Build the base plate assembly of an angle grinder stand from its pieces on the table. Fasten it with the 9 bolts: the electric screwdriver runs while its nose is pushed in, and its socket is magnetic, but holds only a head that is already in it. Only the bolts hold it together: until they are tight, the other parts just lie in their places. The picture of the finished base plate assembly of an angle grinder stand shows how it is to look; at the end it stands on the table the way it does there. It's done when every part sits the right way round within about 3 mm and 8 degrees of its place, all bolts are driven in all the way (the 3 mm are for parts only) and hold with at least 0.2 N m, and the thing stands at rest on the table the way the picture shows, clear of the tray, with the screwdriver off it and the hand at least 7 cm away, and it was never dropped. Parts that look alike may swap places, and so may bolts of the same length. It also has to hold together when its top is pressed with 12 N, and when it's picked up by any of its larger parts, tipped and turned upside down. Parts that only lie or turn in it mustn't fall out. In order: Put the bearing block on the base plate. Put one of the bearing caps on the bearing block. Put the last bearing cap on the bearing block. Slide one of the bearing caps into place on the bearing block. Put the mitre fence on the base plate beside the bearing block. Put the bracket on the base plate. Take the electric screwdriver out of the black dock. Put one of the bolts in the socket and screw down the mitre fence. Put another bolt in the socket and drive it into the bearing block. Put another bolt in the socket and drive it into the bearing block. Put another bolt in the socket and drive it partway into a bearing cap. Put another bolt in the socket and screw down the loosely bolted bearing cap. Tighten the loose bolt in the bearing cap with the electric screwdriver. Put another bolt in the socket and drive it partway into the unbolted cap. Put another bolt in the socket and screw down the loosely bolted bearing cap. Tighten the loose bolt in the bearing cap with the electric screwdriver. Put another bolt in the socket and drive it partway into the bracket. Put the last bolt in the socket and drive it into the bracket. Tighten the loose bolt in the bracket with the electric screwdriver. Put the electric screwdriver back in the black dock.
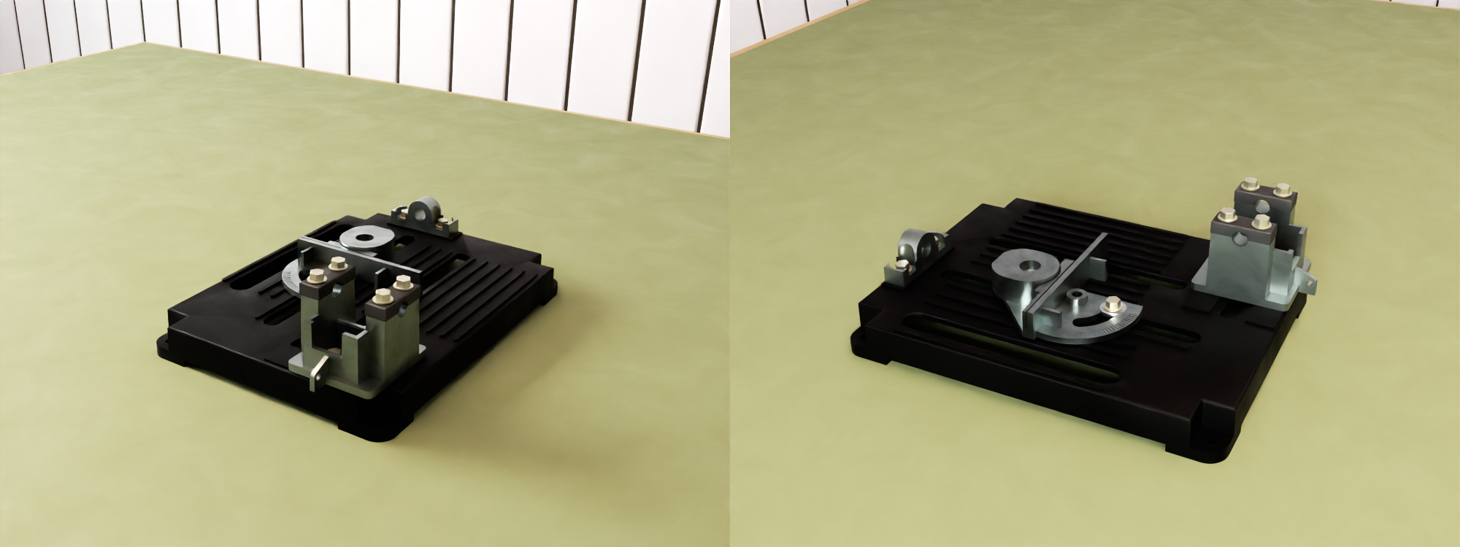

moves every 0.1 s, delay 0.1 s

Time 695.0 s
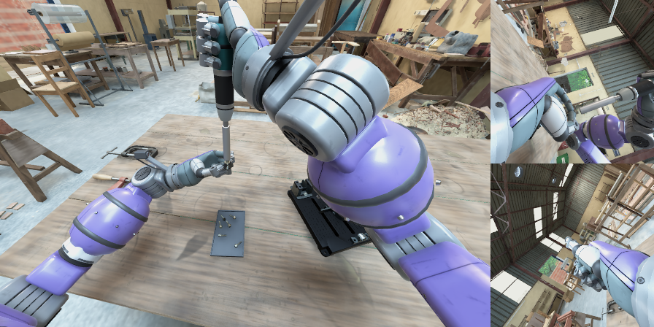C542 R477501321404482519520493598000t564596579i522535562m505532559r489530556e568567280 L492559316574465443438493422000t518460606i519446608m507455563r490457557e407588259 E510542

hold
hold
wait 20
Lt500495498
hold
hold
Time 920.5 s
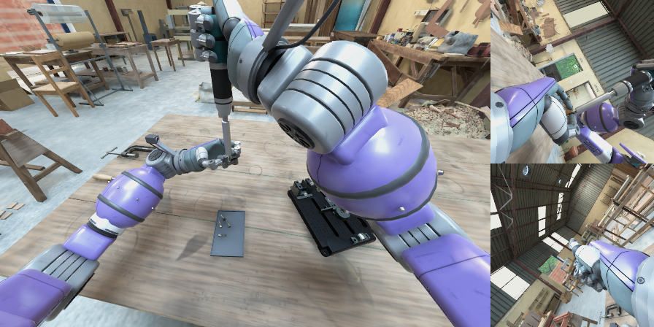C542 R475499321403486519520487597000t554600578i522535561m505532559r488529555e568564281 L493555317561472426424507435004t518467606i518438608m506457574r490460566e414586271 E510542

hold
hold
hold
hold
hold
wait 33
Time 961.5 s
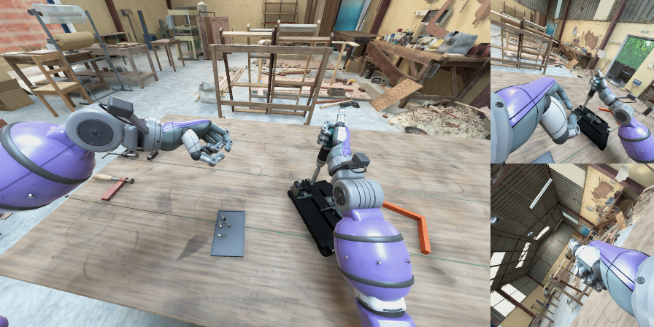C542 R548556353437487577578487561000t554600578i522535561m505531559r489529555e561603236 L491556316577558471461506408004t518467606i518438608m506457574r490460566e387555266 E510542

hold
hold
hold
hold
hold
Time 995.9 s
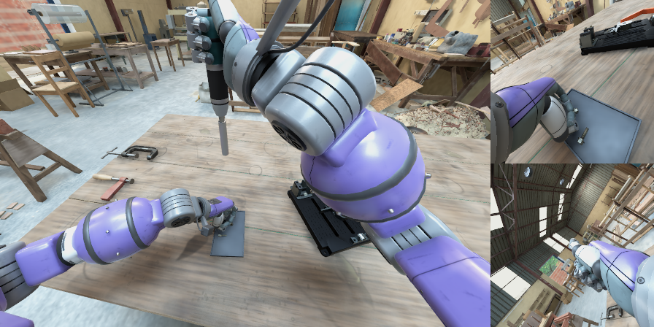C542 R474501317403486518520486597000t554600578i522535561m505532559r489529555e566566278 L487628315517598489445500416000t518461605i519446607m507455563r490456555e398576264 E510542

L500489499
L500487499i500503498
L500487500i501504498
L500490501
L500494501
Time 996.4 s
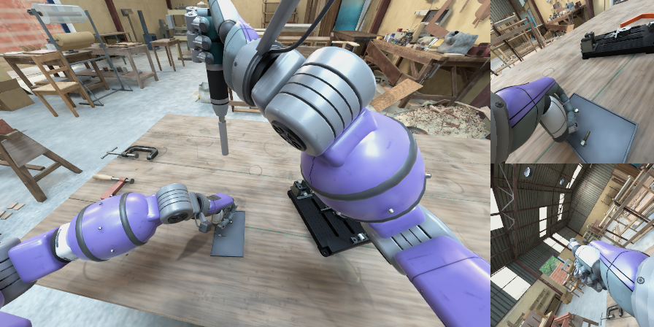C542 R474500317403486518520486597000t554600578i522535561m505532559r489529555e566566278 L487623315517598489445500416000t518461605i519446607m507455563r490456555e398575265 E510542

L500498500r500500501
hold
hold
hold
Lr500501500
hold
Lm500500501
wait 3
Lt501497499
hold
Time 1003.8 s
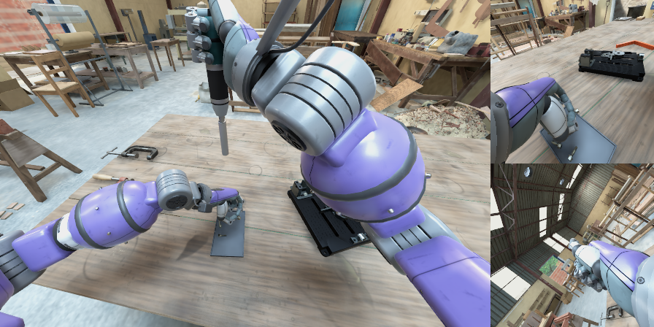C542 R474501317403486518520486597000t554600578i522535561m505532559r489529555e566566277 L495613312534590472447494416000t518461606i519446607m507455564r490457556e399574268 E510542

L513480496488499486500
L511481497488499485500
L510480498489499485500
L509481498489499485500
L507482499490498484500
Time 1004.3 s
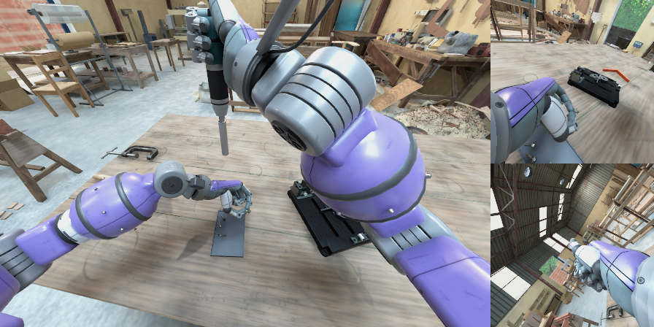C542 R474501317403486518520486597000t554600578i522535561m505532559r489529555e566566277 L502601309556570455446489417000t518461606i519446607m507455564r490457556e400575268 E510542

L505482500490498484500
L502484500490498484500
L500485501491498483500
L498486502492498483500
L496487503493498483500
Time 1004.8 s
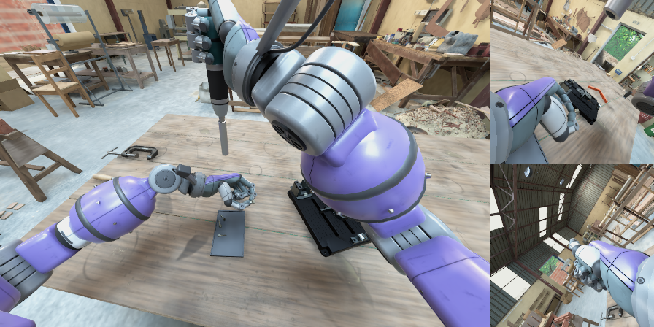C542 R474501317403486518520486597000t554600578i522535561m505532559r489529555e566566277 L505590309574541447446490417000t518461606i519446607m507455564r490457556e400578264 E510542

L494487504493497483500
L491489505493496483500
L489491505493496482500
L486493505494496482500
L484494506494496483500
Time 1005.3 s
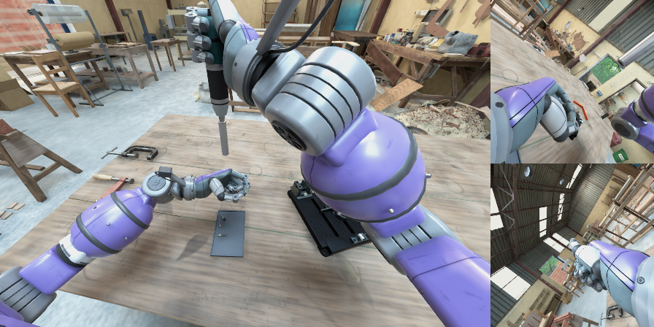C542 R474501317403486518520486597000t554600578i522535561m505532559r489529555e566566278 L502583311585509448448496414000t518461606i519446607m507455564r490457556e403586256 E510542

L482496506494495483500
L482498505495495484500
L485500503497496487500
L489500502498497491500
L494500501499498495500
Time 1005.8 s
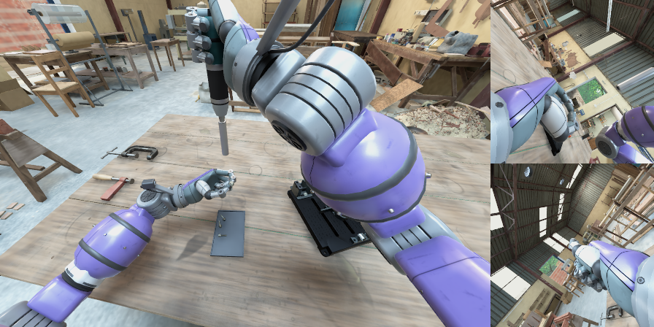C542 R474501317403486518520486597000t554600578i522535561m505532559r489529555e566566278 L493580314587479456456502410000t518461606i519446607m507455564r490457556e410594246 E510542

hold
hold
hold
hold
L500500500
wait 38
L500493500500502500500e495496505
L500484500500503500500
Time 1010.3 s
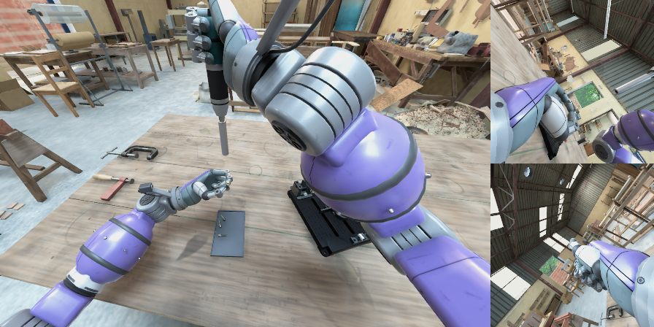C542 R474501317403486518520486597000t554600578i522535561m505532559r489529555e566566277 L491579315587475458457503410000t518461606i519446607m507455564r490457556e411596244 E510542

L500477501500505500500
L500474501500505499500
L500472500500505499500
L500474500500505500500
L501479500500504500500
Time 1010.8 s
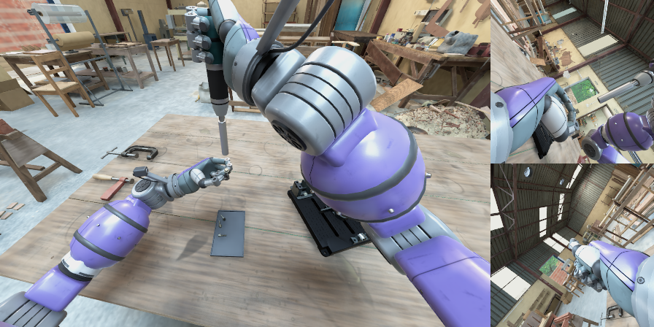C542 R474500321403486518520486597000t554600578i522535561m505532559r489529555e566565281 L491567318583475451450503413000t518461606i519446607m507455564r490457556e407591254 E510542

L501485500
L500489499500501500500
L500490500
L500493500
Lt500496499
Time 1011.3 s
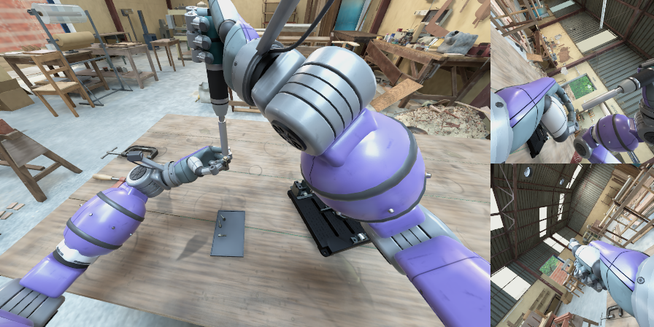C542 R474500321403486518520486597000t554600578i522535561m505532559r489529555e566565281 L491558318581475447446503416000t518461606i519446607m507455564r490457556e406588258 E510542

hold
hold
Li501504497
hold
Lt500497498
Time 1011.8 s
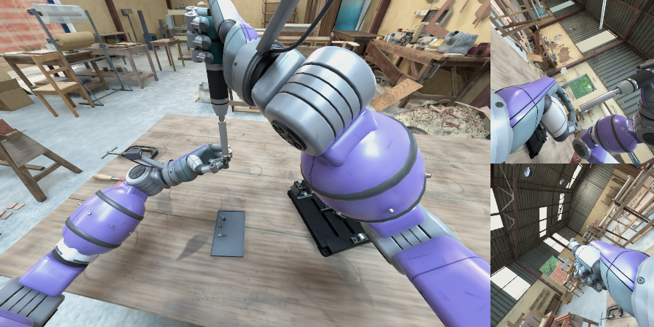C542 R474500321403486518520486597000t554600578i522535561m505532559r489529555e566565281 L491558318581475448446503416000t518461606i519446607m507455564r490457556e406588258 E510542

hold
hold
hold
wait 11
Li500504498
hold
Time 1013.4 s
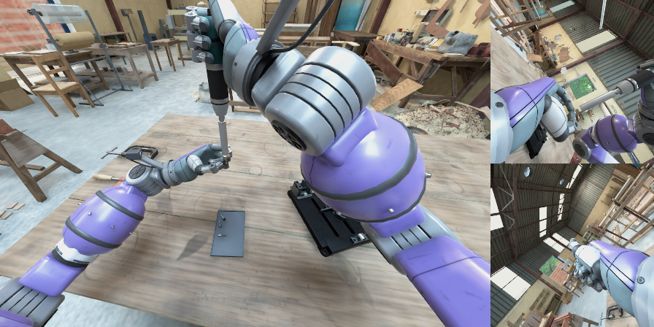C542 R474500321403486518520486597000t554600578i522535561m505532559r489529555e566565281 L491558318581475448447503416000t518461606i520446607m507455564r490457556e406588258 E510542

hold
hold
hold
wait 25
Lt500496498
hold
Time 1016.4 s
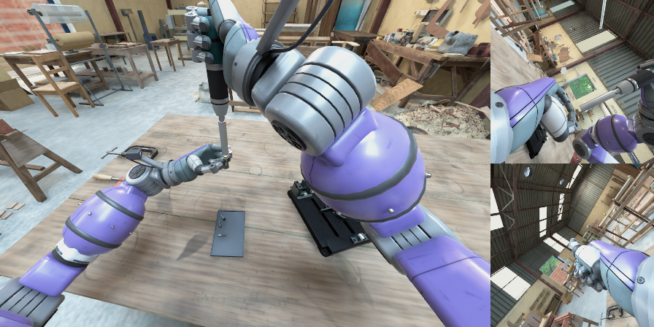C542 R474500321403486518520486597000t554600578i522535561m505532559r489529555e566565281 L491558318581475448446503416000t518461606i519446607m507455564r490457556e406588258 E510542

hold
L500499500
L500497501500500501500e496495502
L501497501500499501500
L500498500
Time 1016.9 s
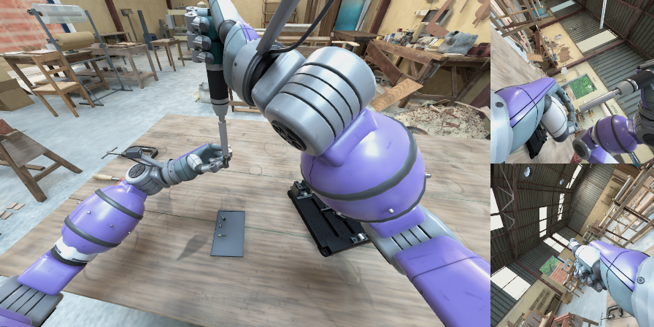C542 R474500317403486518520486597000t554600578i522535561m505532559r489529555e566566278 L491558315582475448447503415000t518461606i519446607m507455564r490457556e405588255 E510542

L500499499500498500500
L500499500500497500500
L501499500
L501499500500498500500
L500499500500498500500
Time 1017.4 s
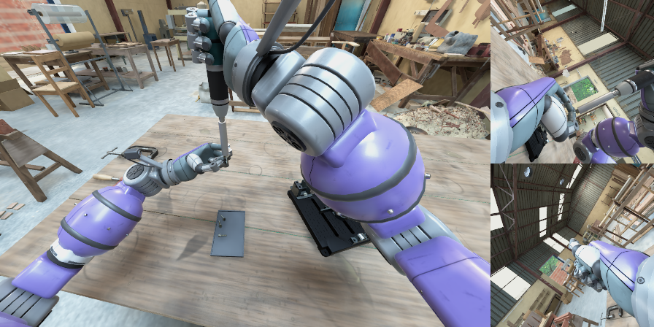C542 R474501317403486518520486597000t554600578i522535561m505532559r489529555e566566277 L492557315583475451450503414000t518461606i519446607m507455564r490457556e404588254 E510542

L500499499500498500500
L500498499500498500500
hold
L499499500500499500500
Lt501496498
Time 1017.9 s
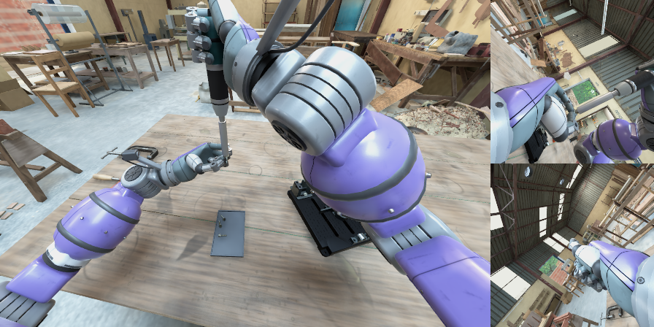C542 R474501317403486518520486597000t554600578i522535561m505532559r489529555e566566278 L492557315585475453452503412000t517461606i519446607m507455564r490457556e403588253 E510542

hold
hold
hold
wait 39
Li501503498
hold
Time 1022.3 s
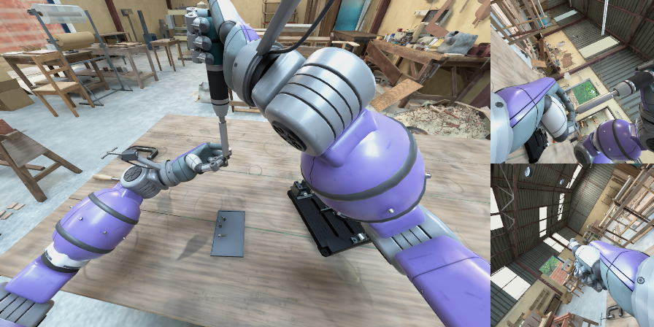C542 R474501317403486518520486597000t554600578i522535561m505532559r489529555e566566277 L491557315585475454453503412000t518461606i519446607m507455564r490457556e403588252 E510542

hold
hold
hold
hold
hold
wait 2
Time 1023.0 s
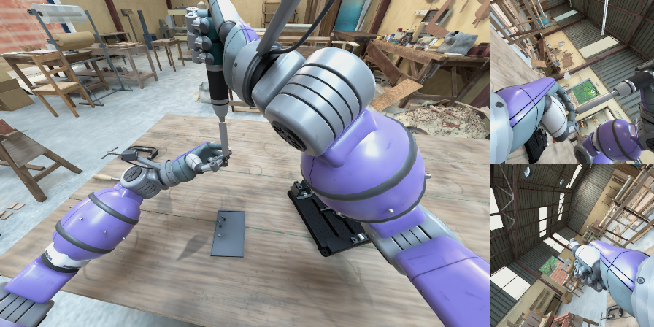C542 R474501317403486518520486597000t554600578i522535561m505532559r489529555e566566277 L491557315585475454453503412000t518461606i520446608m507455564r490457556e403588252 E510542

hold
hold
Lt501496498
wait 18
L501503500
L501504500
L500503500
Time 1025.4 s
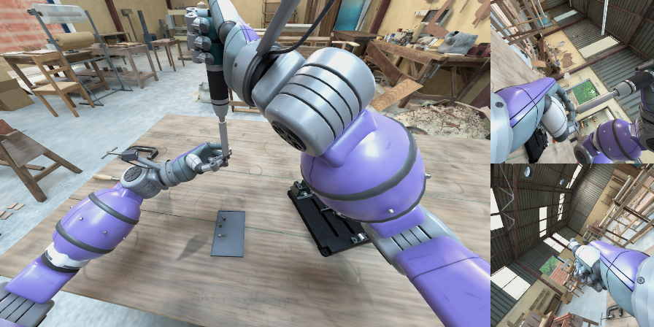C542 R474501317403486518520486597000t554600578i522535561m505532559r489529555e566566277 L492557315585476454453503412000t518461606i520446607m507455564r490457556e403588252 E510542

hold
hold
hold
hold
hold
hold
hold
hold
hold
hold
hold
hold
hold
hold
Lt501496498
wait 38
L500499500499502499500
L500498500498504497500
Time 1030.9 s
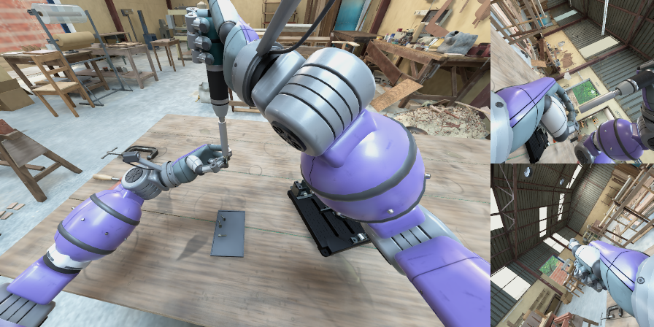C542 R474501317403486518520486597000t554600578i522535561m505532559r489529555e566566277 L492558315585475454453503412000t518461606i520446607m507455564r490457556e404588252 E510542

L500498500498503497500
hold
L500499500500499499500
L500499500500498500500
L500499499500498500500
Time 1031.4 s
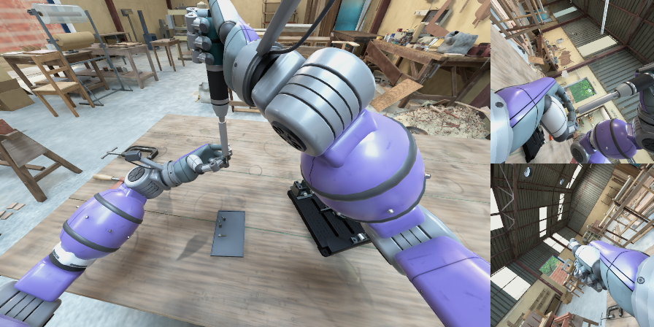C542 R474501317403486518520486597000t554600578i522535561m505532559r489529555e566566277 L491557315583471452450502413000t518461606i520446607m507455564r490457556e405589253 E510542

L500499499500498500500
L500499500500497500500
L500499500
L500499500500498500500
hold
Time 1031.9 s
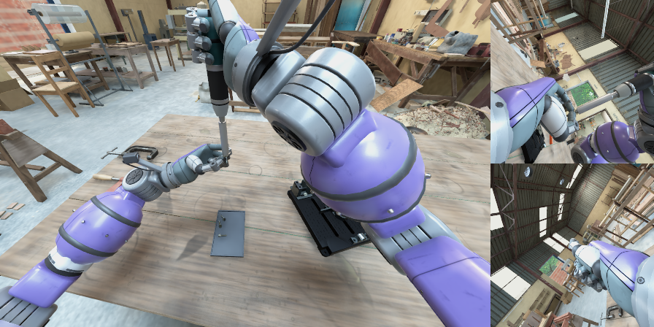C542 R474501317403486518520486597000t554600578i522535561m505532559r489529555e566566277 L492557315585471455454502411000t518461606i520446607m507455564r490457556e404589251 E510542

L500500499500499500500
hold
L500500500
hold
hold
hold
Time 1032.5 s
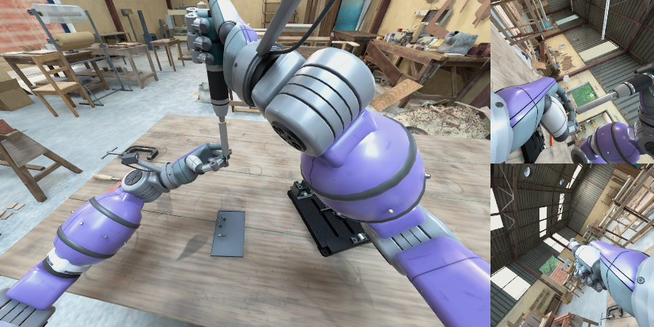C542 R474501317403486518520486597000t554600578i522535561m505532559r489529555e566566277 L492557315585471456455502411000t518461606i519446608m507455564r490457556e404589251 E510542

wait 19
Lt500498499i500502499
Lt499500500i500501500
Lt500501500i500499500
Lt500502500i500498500
Lt500503500i500497500
Lt500503500i500496500
Lt500505500i499494500m500501504r500501504
Lm500501507r500502506
Lt499503500m500501507r500502506
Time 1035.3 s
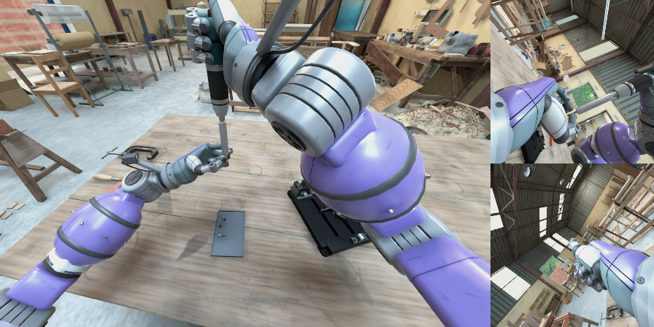C542 R474501317403486518520486597000t554600578i522535561m505532559r489529555e566566277 L492557315585471457455502411003t518466606i519440608m507456566r490458559e404589251 E510542

Lm500500506r500501505
Lr500500504
hold
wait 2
Lm500500501
hold
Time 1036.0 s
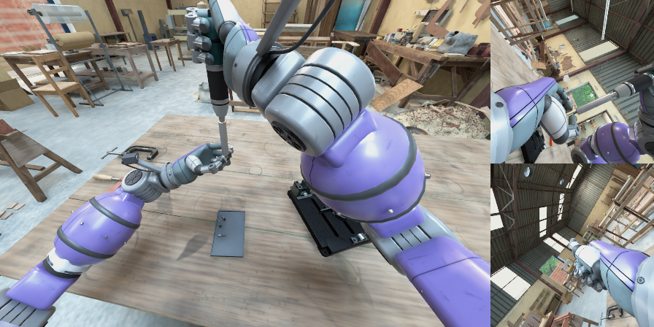C542 R474501317403486518520486597000t554600578i522535561m505532559r489529555e566566277 L492557315585471456455502411005t518468606i518438608m507456574r490459566e404589251 E510542

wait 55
R505500498e509497499
R512500495e517496497
R517505495
R519511499501501500500 L500500500
R521521509501503501500e518519481 L499500500502500503500
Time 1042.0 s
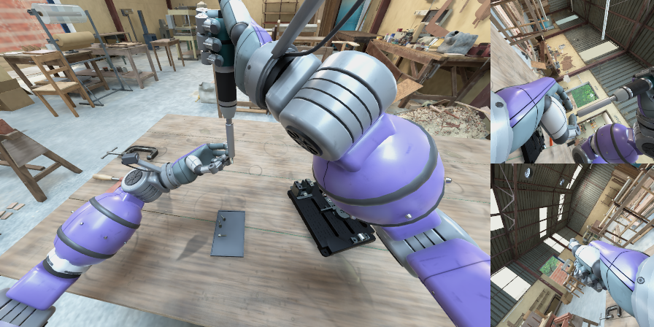C542 R478501316403486519521486597000t554600578i522535561m505532559r489529555e571566276 L492557315585471457455502411006t518468606i518438608m507456574r490459566e404589251 E510542

R521529518502505502500 L499500500503500506500
R523534522502506502500e514527473 L499499500504500508500
R526535523502507502500 L499498501505500509500
R530534523501508501500 L499497500505500510500
R532530522501508501500 L500498500505500510500
